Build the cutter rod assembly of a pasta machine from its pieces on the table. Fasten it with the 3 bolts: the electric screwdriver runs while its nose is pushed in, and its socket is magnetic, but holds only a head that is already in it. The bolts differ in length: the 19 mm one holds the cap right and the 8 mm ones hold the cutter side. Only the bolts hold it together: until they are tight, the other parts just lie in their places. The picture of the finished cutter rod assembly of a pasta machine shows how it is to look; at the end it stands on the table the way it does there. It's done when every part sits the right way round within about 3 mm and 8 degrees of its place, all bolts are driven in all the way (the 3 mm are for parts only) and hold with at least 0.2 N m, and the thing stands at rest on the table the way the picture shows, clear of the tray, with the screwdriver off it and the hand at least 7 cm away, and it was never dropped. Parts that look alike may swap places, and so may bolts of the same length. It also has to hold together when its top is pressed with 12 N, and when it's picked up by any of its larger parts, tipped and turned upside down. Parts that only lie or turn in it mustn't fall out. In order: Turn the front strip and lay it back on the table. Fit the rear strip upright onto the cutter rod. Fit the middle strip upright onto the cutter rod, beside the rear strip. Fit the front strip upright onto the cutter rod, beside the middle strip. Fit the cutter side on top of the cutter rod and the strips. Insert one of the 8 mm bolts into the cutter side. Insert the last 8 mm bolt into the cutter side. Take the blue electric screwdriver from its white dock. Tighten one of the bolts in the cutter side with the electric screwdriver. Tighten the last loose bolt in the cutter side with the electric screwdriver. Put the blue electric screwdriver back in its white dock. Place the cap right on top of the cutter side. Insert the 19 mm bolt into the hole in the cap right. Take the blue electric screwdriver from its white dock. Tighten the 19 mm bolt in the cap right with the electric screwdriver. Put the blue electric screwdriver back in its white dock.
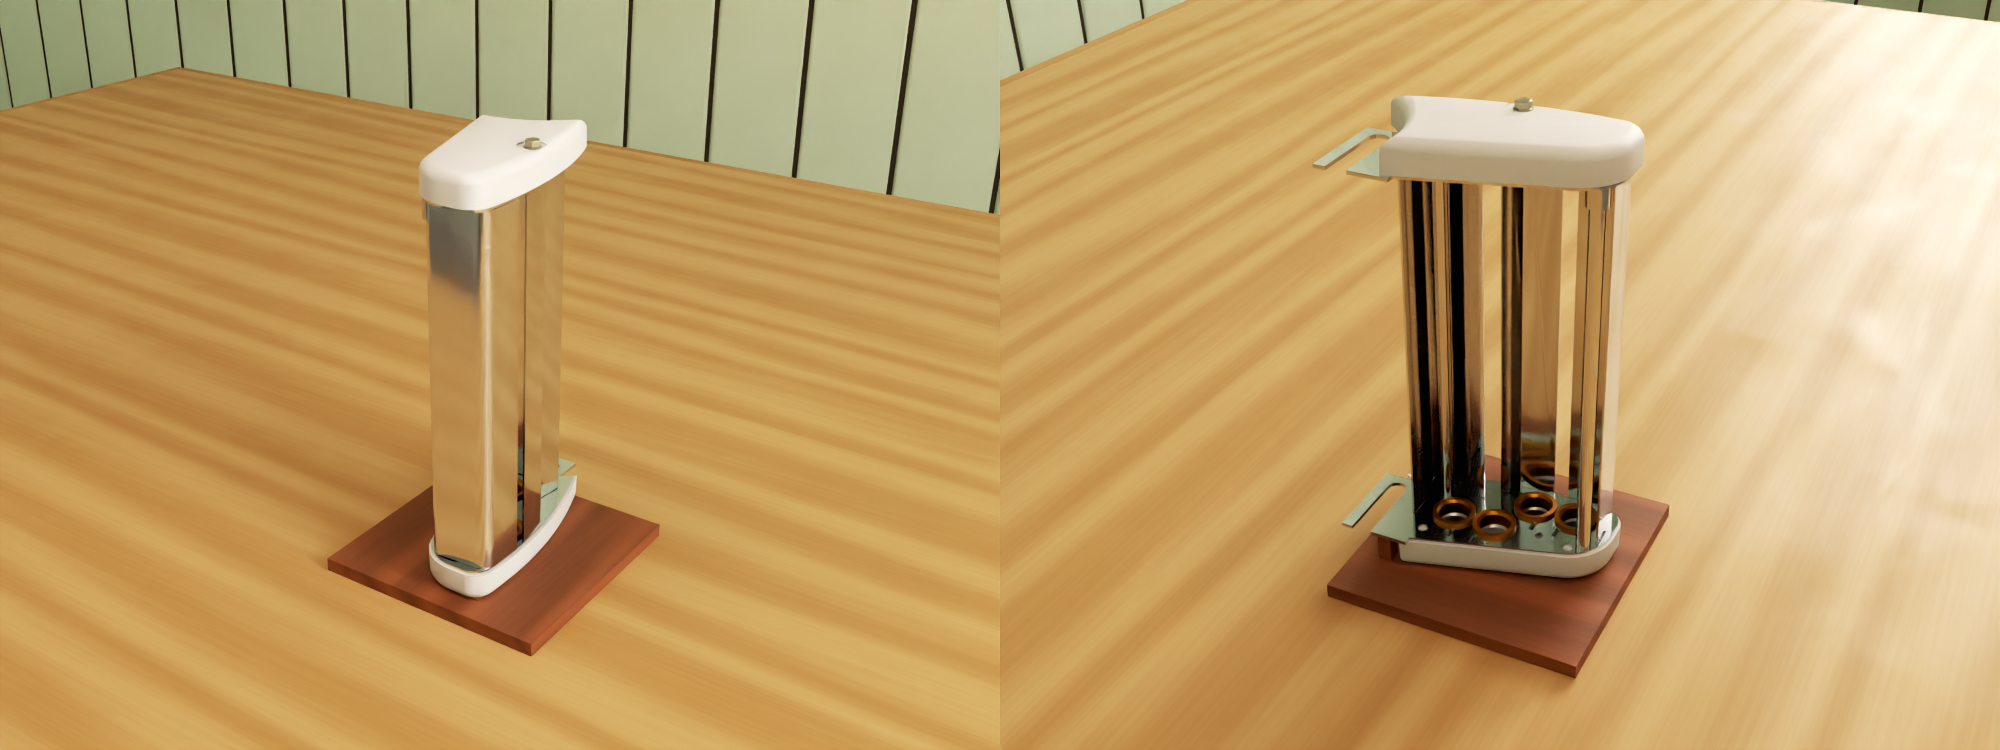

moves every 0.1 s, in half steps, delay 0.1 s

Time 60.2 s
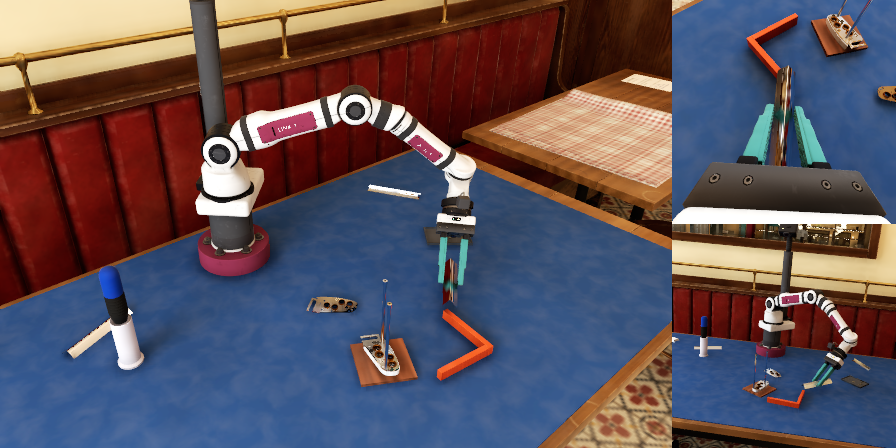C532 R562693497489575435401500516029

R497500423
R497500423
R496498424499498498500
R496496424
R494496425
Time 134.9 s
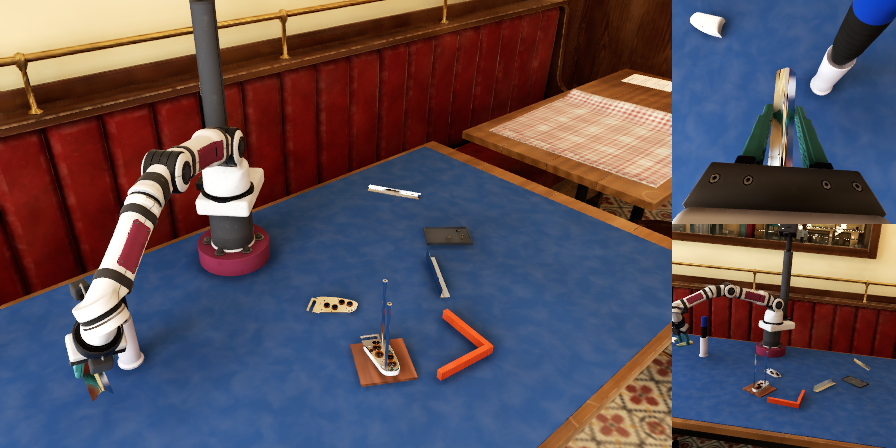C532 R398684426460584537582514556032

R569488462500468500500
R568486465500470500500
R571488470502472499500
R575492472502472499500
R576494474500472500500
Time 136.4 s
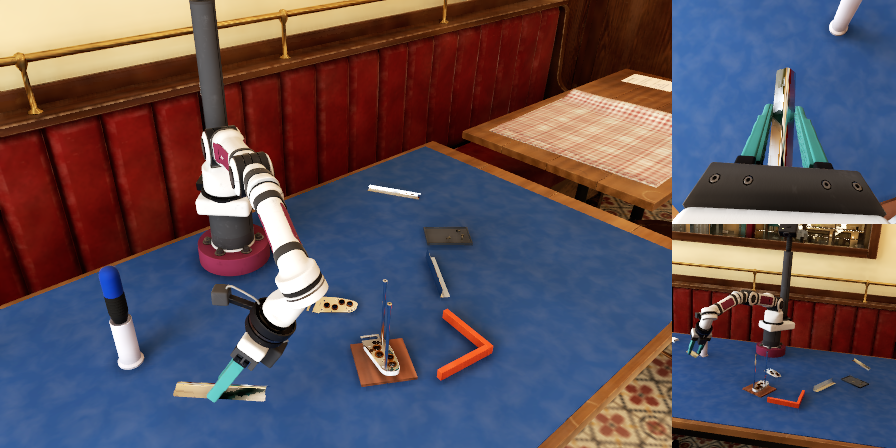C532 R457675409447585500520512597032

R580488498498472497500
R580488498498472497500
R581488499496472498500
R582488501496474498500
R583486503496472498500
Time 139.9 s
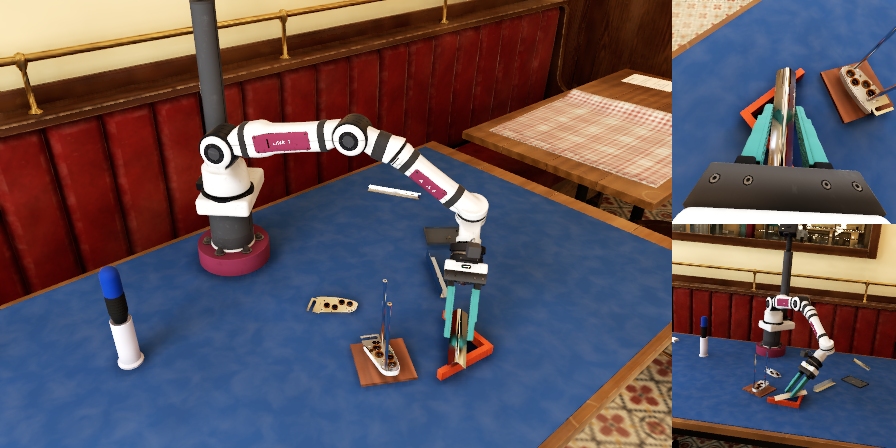C532 R559696460487576436402500520032

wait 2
R500500500
R500502500
R499504503
R499504503
R500504500
hold
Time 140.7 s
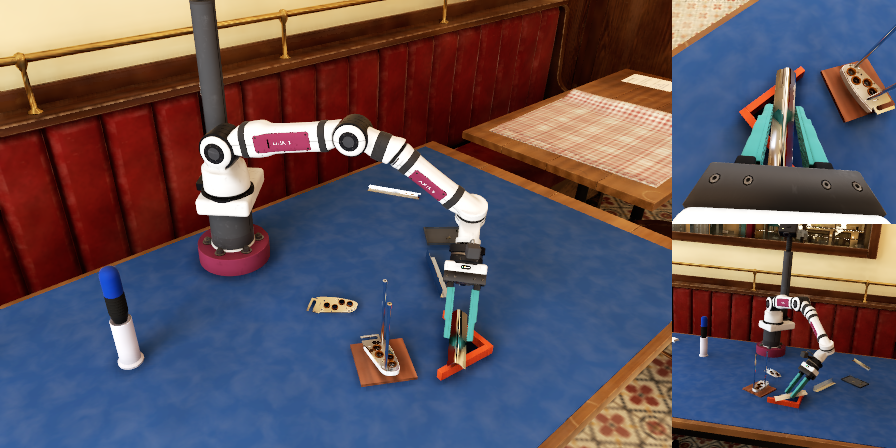C532 R559697460487576436402501520032

hold
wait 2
R500500500500500500514
R500500500500500500511
hold
hold
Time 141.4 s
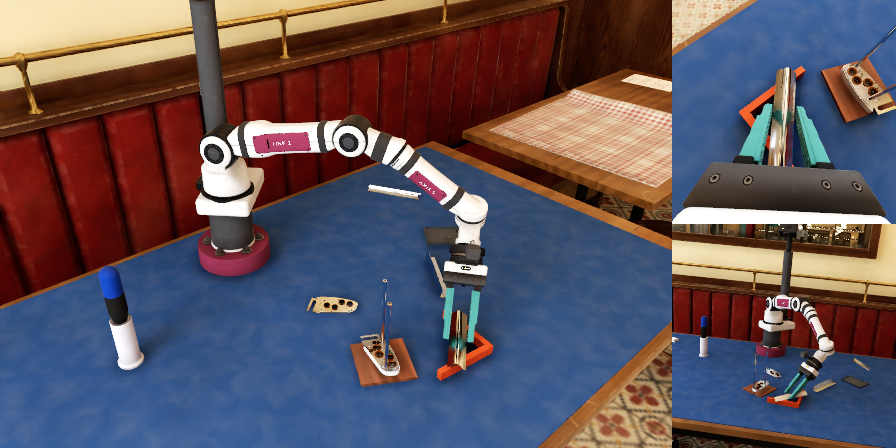C532 R559697460487576436402501520042

hold
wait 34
R500492500
R500476500
R502470499503500498500
R503480498513500491500
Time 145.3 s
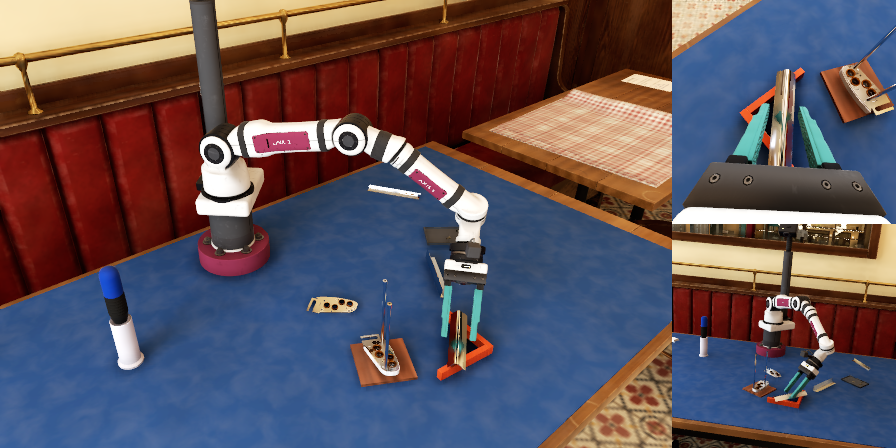C532 R559695460487576436402501520043

R503494498521498484500
R502500499526498481500
R499504498529498479500
R497506499528496477500
R498508501523496477500
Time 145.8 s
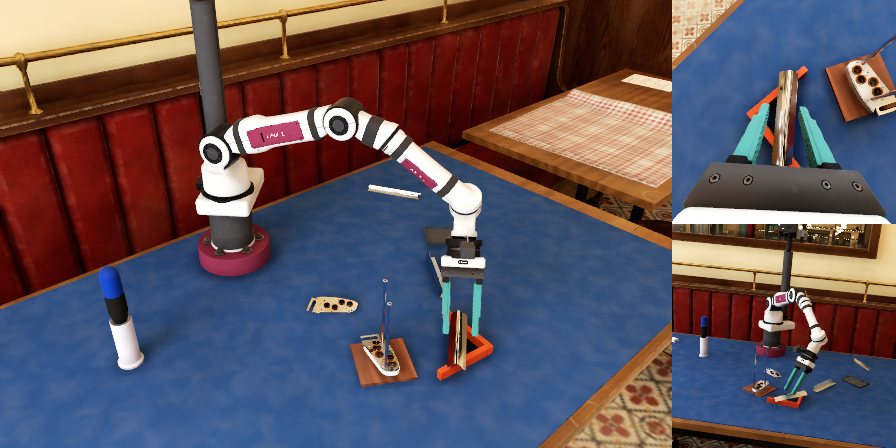C532 R560693460499587450402510520043

R498508501520498480500
R500506500515500486500
R500502500507500493500
hold
hold
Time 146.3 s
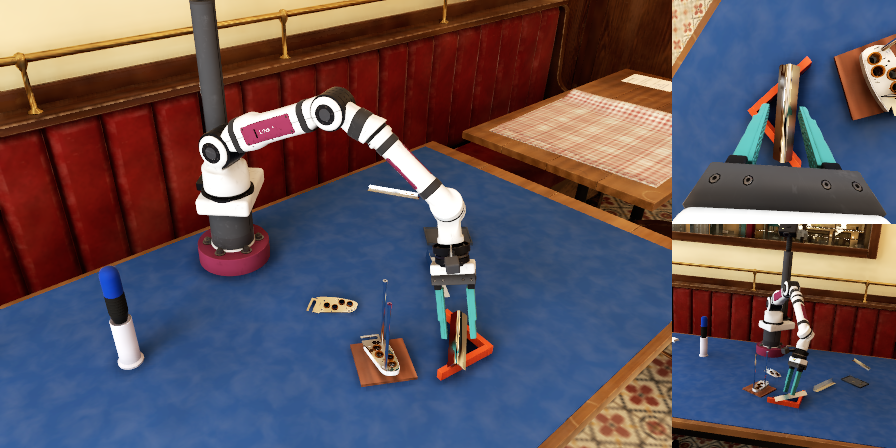C532 R560694460513592463404522520043

hold
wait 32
R502508499
R502520499
R502522499
R500514500
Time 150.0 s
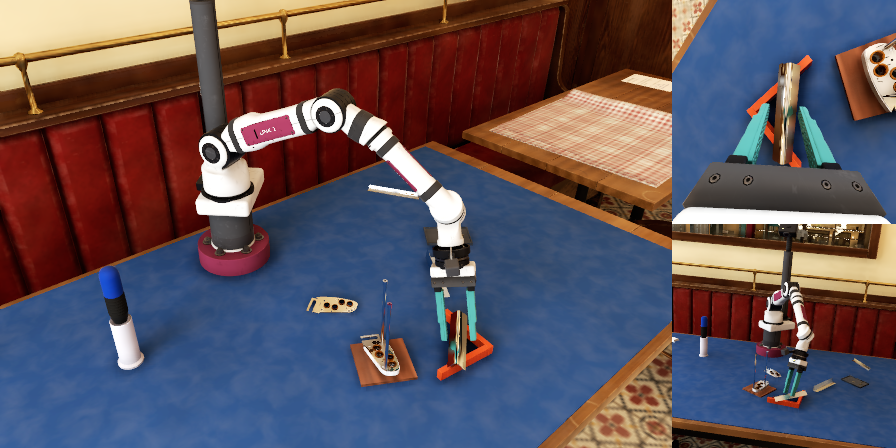C532 R560696460513592463404521520043

R500510500
R500510500
hold
hold
hold
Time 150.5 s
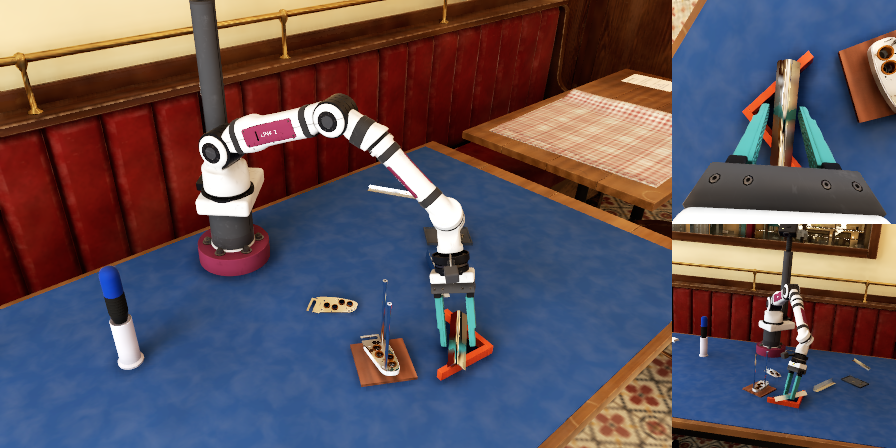C532 R560699460513592463404521520043

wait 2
R500500500500500500460
R500500500500500500460
R500500500500500500460
R501500502500500500466
hold
R498502501
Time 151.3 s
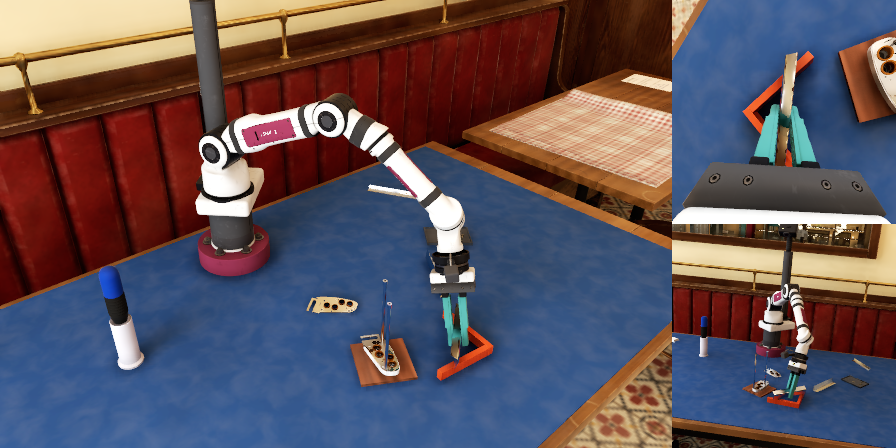C532 R560699460513592463404522520012

hold
hold
R500502500
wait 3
R500500500500500500508
R500490500
R500480500
R500476500
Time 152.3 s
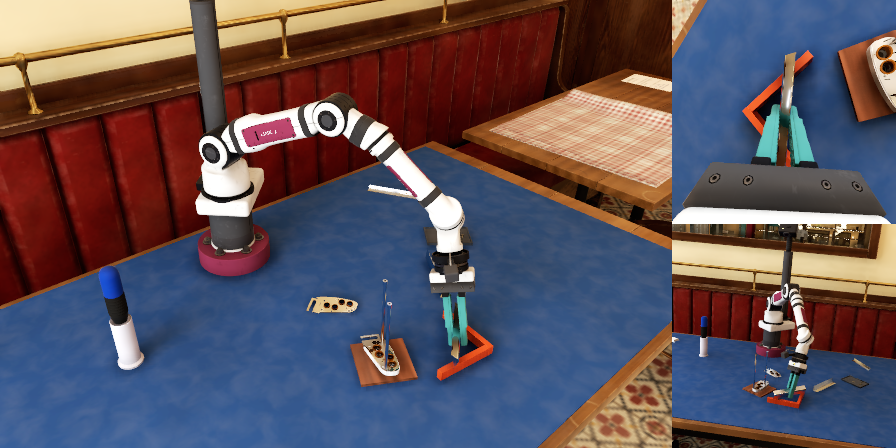C532 R560698460513592463404522520012

R500480500
R502486499
hold
hold
hold
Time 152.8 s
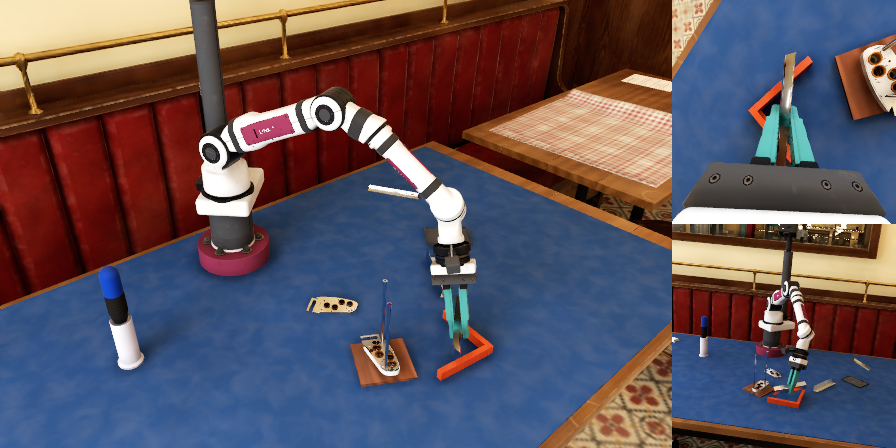C532 R560694460513592463404522520013

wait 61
R496496505501500502500
R492488513502502503500
R480488532504506507500
R463496560507510514500
R448504582509514518500
R442506593510516519500
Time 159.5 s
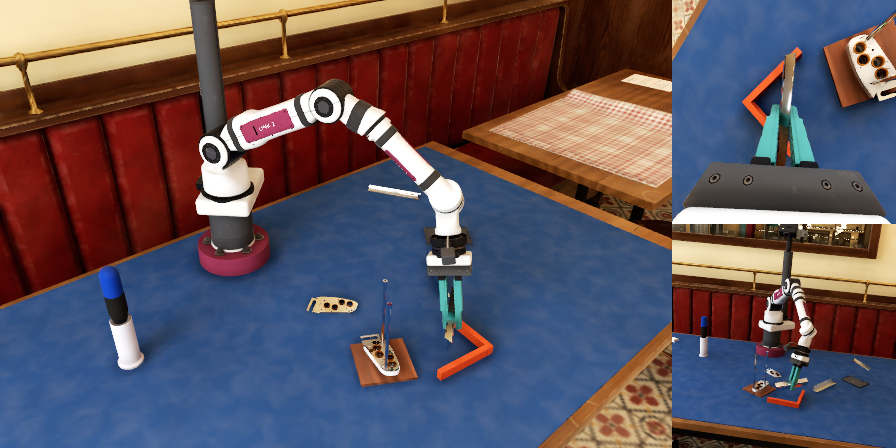C532 R556693467507593465404517524013

R439506597510516522500
R438504598510516522500
R438504598510518522500
R436504599511518521500
R437506597511518521500
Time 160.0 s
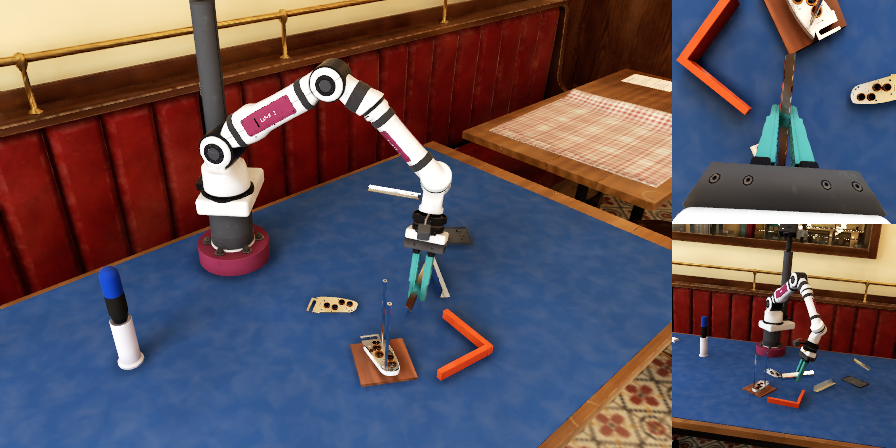C532 R541694491488595472407499538013

R437506594510516519500
R439504593509516521500
R436502592509516521500
R439500586510516519500
R448500577508514516500
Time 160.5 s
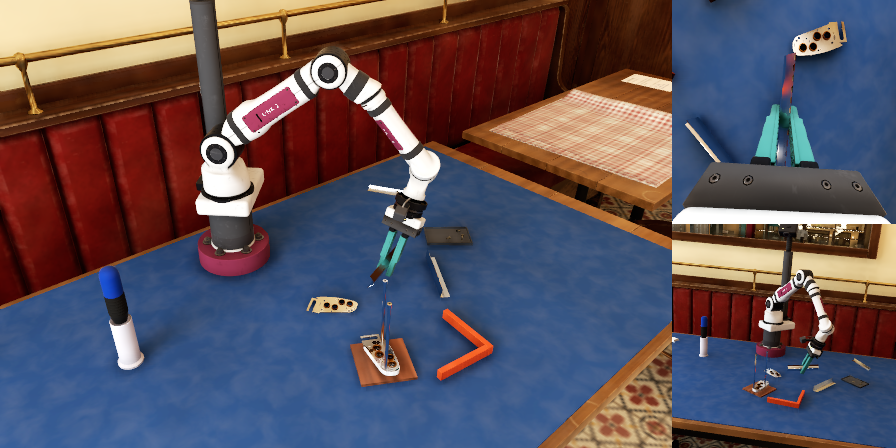C532 R526695515469593482415481549013

R464506557506510513500
R480518532504506507500
R493522512
hold
R500504500
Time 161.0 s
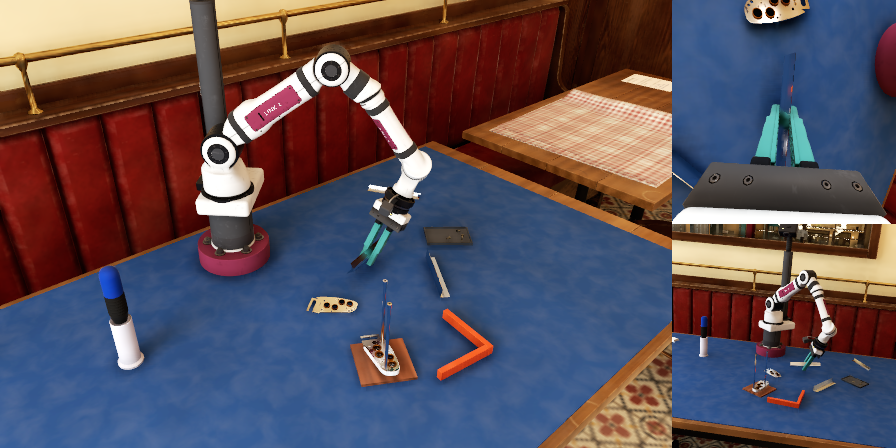C532 R517698527460591489421472554013

hold
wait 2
R500502500
R500508500
R500512500
R500514500
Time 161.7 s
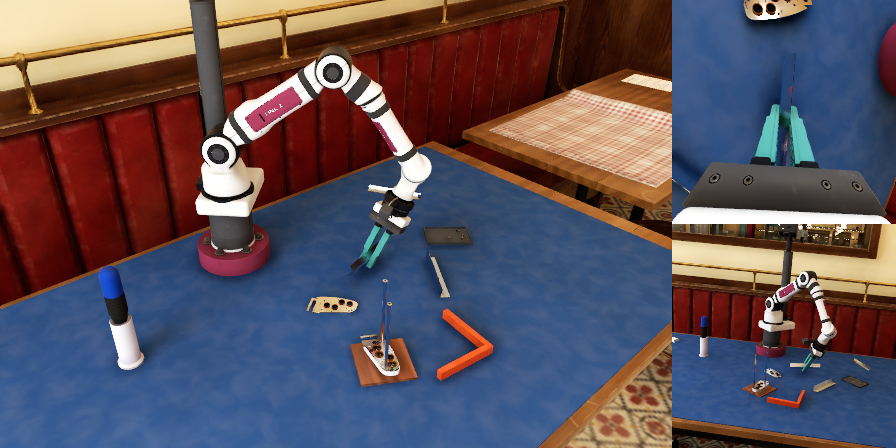C532 R517699527460591489421472554013

R500512500500500500500
hold
hold
hold
hold
R500500500500500500514
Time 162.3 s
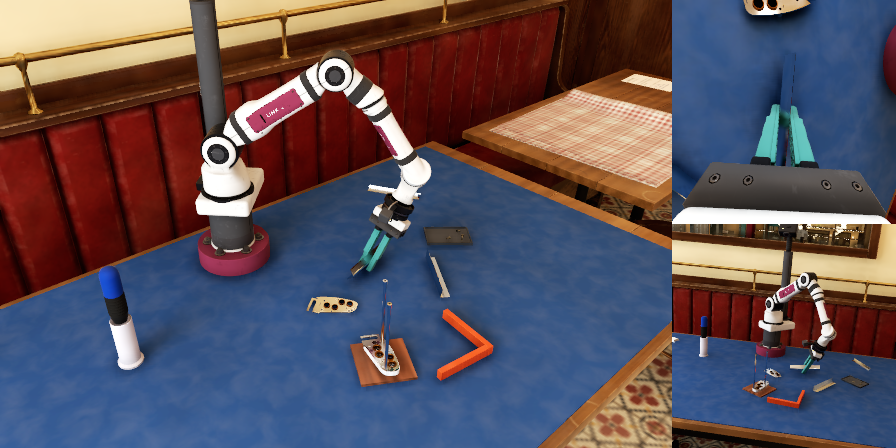C532 R517701527460591489421472554013

R500500500500500500510
hold
hold
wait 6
R500500500500500500512
R503500498
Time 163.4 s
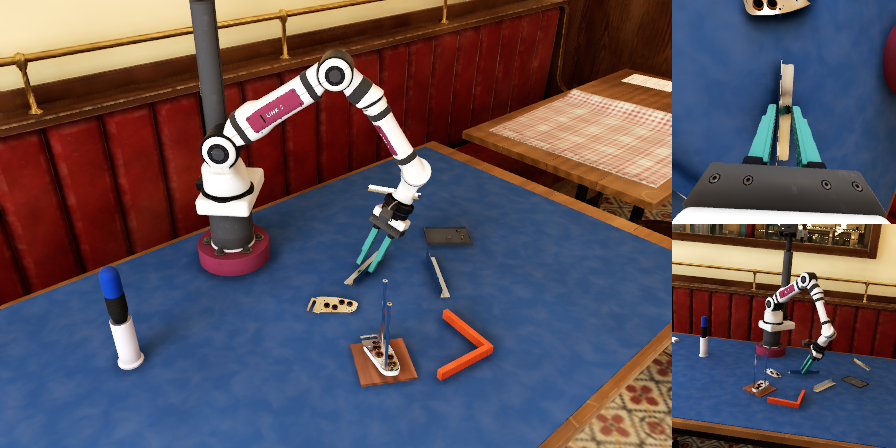C532 R517701527460591489421472554022

R505498497
R508500495
R505500497
R505498497
R505498497
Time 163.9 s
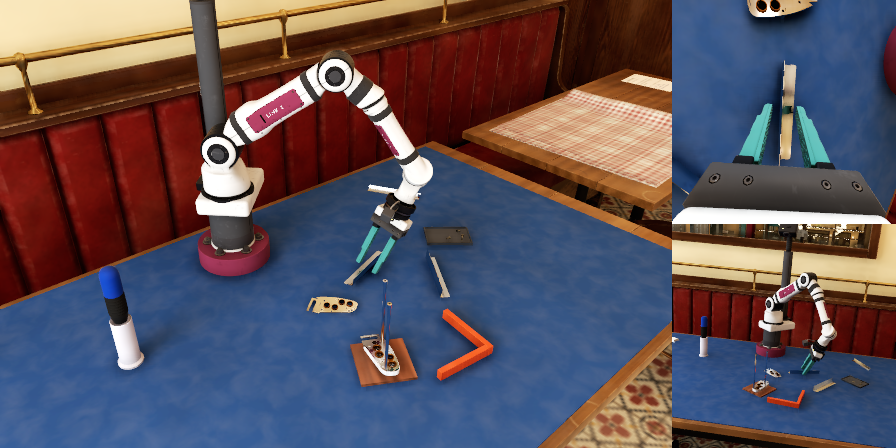C532 R518701527460591489421472554034

hold
hold
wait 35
R502486499
R501468497
R498458497499508503500
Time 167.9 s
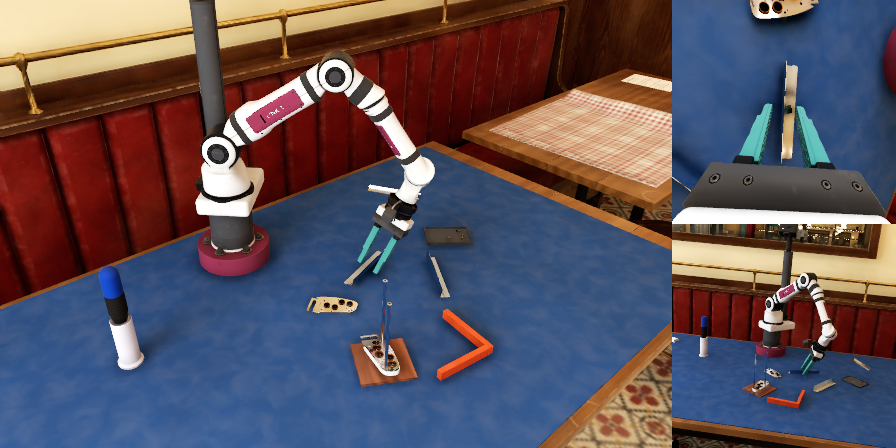C532 R519699526460591489421472554034

R493460500501520504500
R488474503501528509500
R483488504500534512497
R483498504500538512508
R486500507501538509500
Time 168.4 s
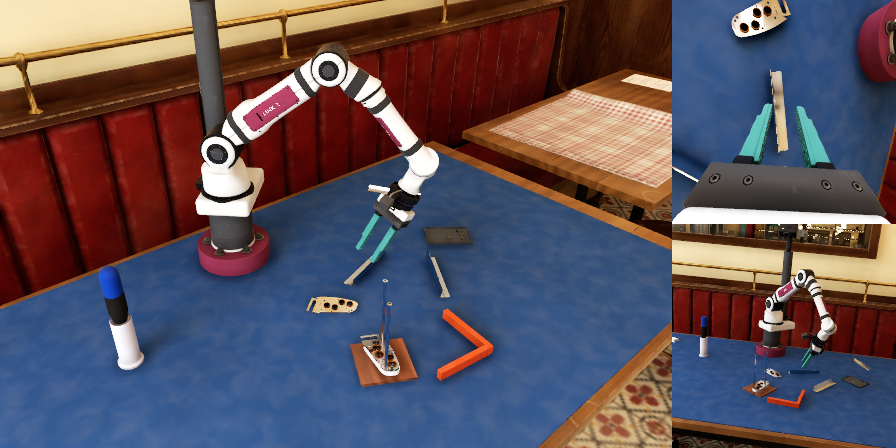C532 R517692526454589497433468567034

R487500509502538511497
R488498508500538512500
R490498507500538512500
R491500508502536511497
R493500507502538511500
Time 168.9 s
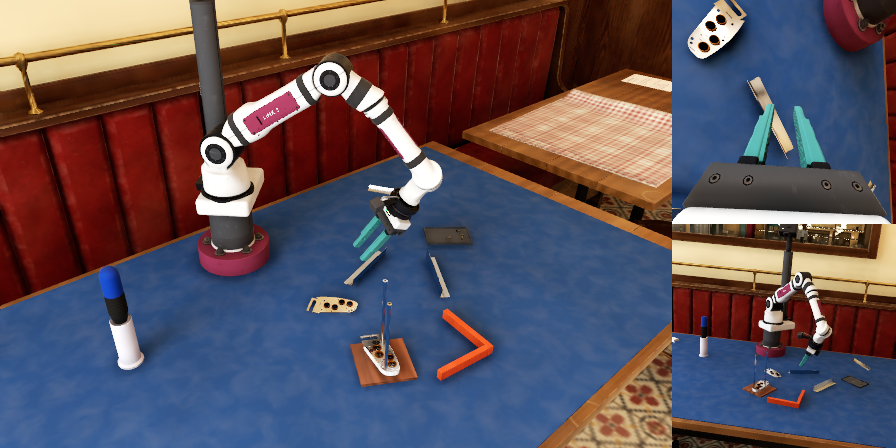C532 R514691528448584514463463585028

R496500505502538511497
R496498505500538512500
R496498505502536513497
R498498504503536512500
R499498503503538512497
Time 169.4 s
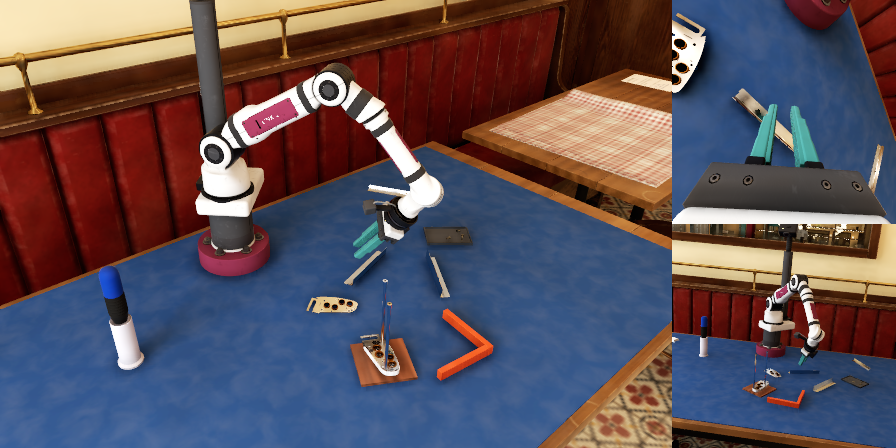C532 R513691529448579533497460591019

R499500503503538512500
R499500503503536512497
R500498500503536512500
R500498500503536512500
R500500500503538512500
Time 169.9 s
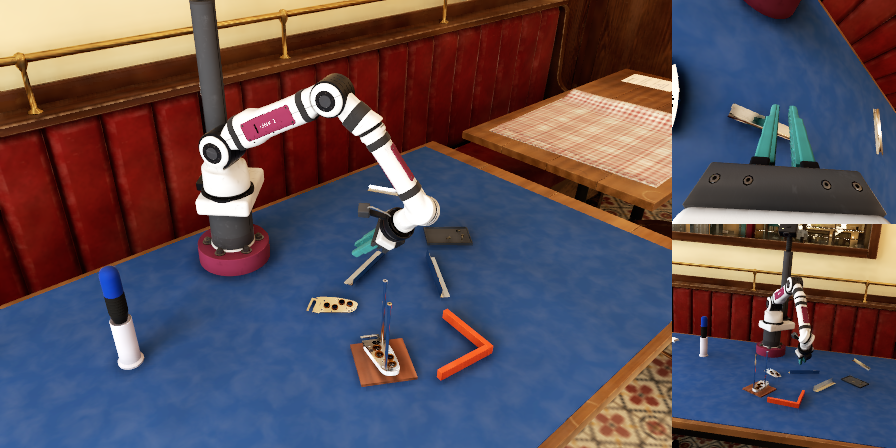C532 R512691530454572552531459586013

R499500498503538512500
R499500498503536512500
R500500500504536514503
R500498500504536514500
R499498498503536512500
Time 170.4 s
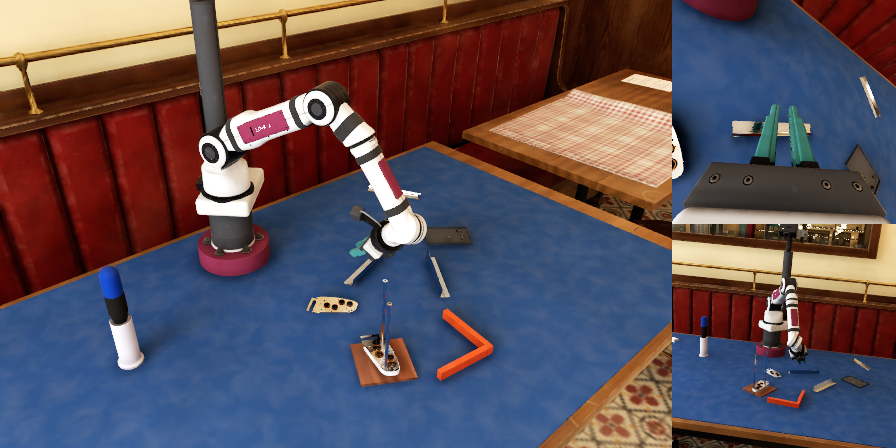C532 R512691529466566567562462569013

R499498498503536512497
R502498499503536515500
R502498499503536515500
R503498498502538513500
R503498498503538512500
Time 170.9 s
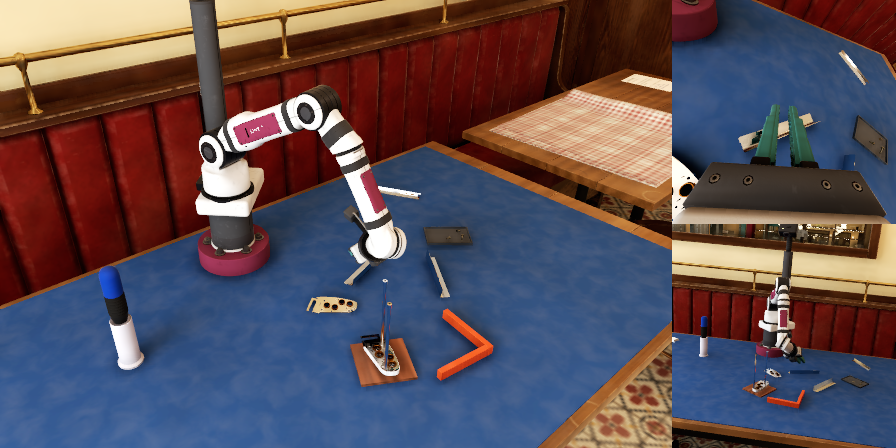C532 R512691529482560578585469544013

R503498498504536514500
R504498495503536515500
R506498494503536515500
R507498493503536515500
R508500490503534515500
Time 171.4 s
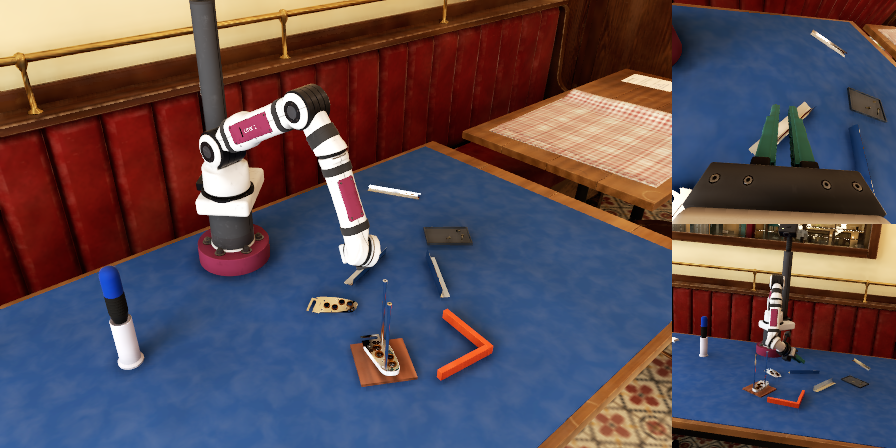C532 R513690528501557582597480512013

R505500489504534517500
R505500489504536517500
R505500489503536515500
R506500487503534515500
R506500487504534517500
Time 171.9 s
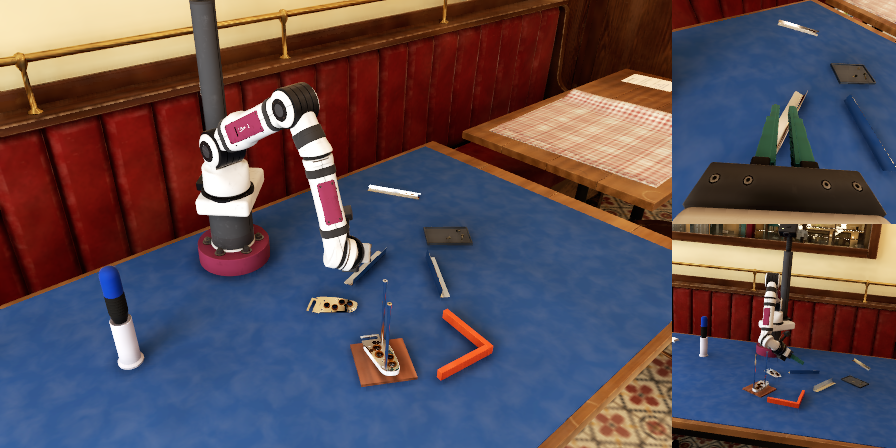C532 R514690526518556581598493483013

R506500484504536517500
R505504482504536517500
R504506481504534517500
R503516486502524513500
R503526493499512506500
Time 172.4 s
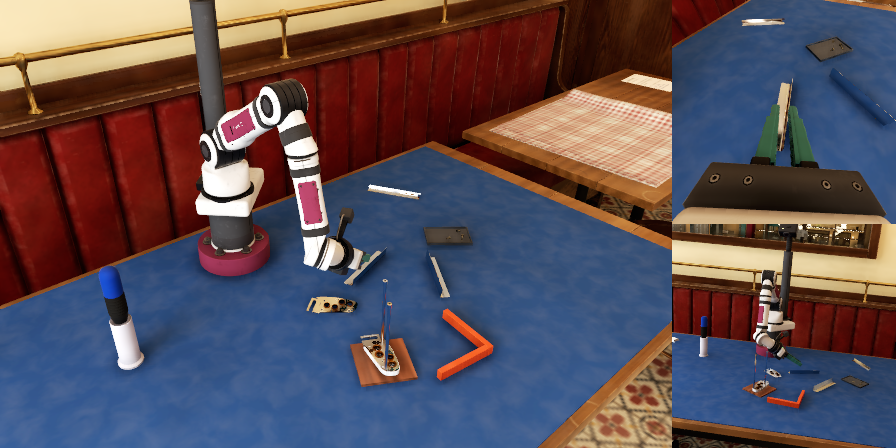C532 R515691522535558574587509451013

R502524499
R500512500500500500500
hold
hold
hold
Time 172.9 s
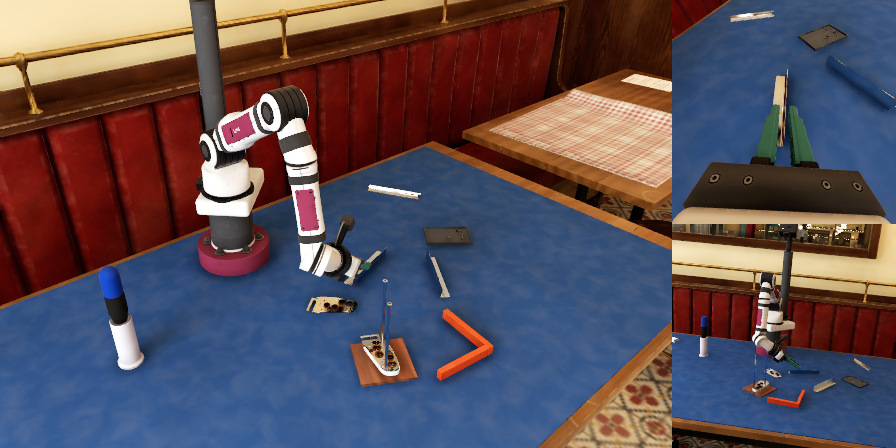C532 R515695521538558572584511447013

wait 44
R500504500
R502510499
R503516498
R502516499
R500514500
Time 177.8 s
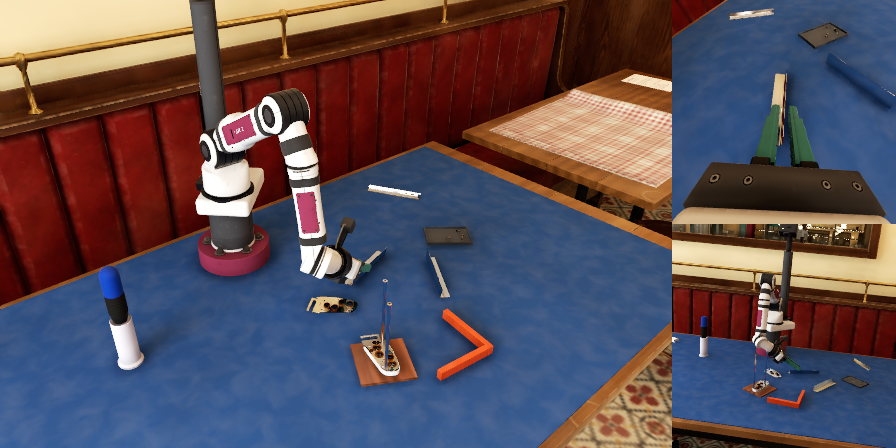C532 R516697521538558572584511447013

R498514501
R498514501
R498514501
R499510498
hold
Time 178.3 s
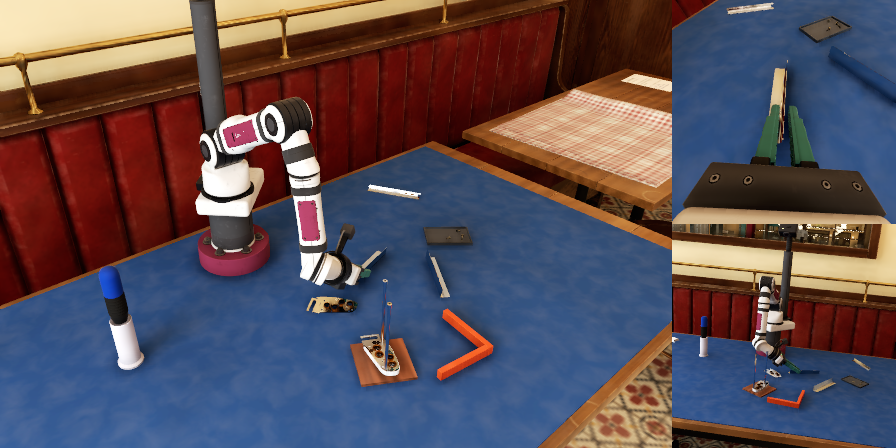C532 R516700521538558572584511447013

R500502500
hold
hold
hold
R500500500500500500488
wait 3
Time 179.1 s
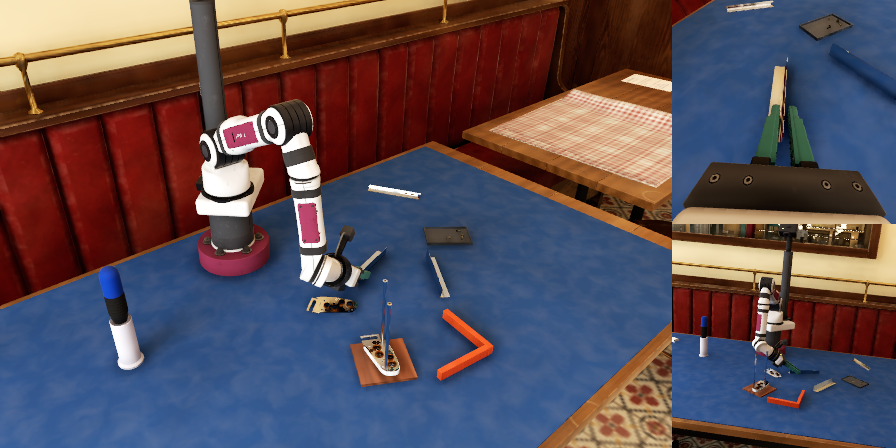C532 R516701521538558572584511447012

hold
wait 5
R500500500
R500490500
R500480500
R500472500
